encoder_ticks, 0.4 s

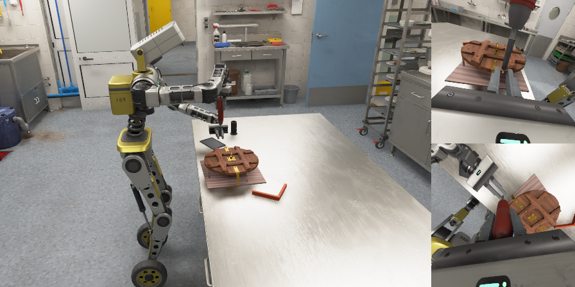R joints 90 6 -82 82 89 -98 16, 436 40 293, 0 0 -100, 87 -50 0, 31. L joints 27 31 -46 71 -47 64 -104, 435 50 114, 0 -99 -11, -100 0 0, 14. Torso joints 462. Base. Camera 214 -1779 926, 10 90 -42, 99 -11 -1
3077,2113,1116,2977,3063,933,2228,31,2356,2399,1521,2854,1512,2771,859,14,462,0,0,2048

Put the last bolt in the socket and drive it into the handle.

3082,2133,1124,2994,3068,925,2226,0,2349,2472,1545,2887,1505,2769,858,14,462,0,0,2048
